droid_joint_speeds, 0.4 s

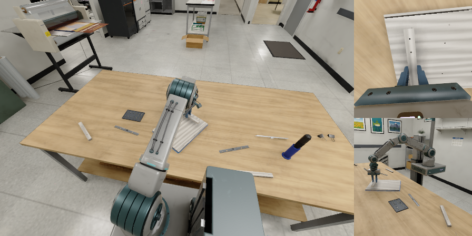R joints 102 63 10 65 -11 52 -58, -15 -648 52, 0 1 -100, 54 84 0, 21. Torso joints 531. Base. Head -80 47. Camera -62 71 783, 12 -67 -73, -98 -17 0

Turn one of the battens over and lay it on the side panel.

[0.02, 0.02, 0.00, 0.01, 0.00, -0.03, -0.02, 1.00, 0.000, 0.000, 0.000, 0.000, 0.00, 0.00]
